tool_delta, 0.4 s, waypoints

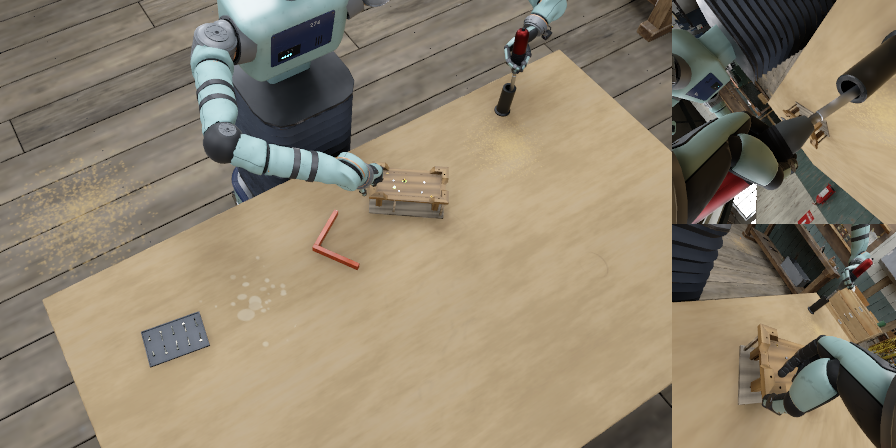R 88 1379 945, 0 100 -1, 71 0 71, 15, tips 12 20 105, 13 59 105, 5 36 62. L 502 1290 1277, 4 34 -94, 99 -17 -2, 0, tips 13 -34 101, 17 -42 102, 4 -37 101. Base. Camera 1492, 0 86 52, 100 0 0

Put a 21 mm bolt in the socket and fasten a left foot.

R500500500500500500499t500500500i500501501m500500499 L470505489500500500500t502480491i500516492m500502499 B500500500
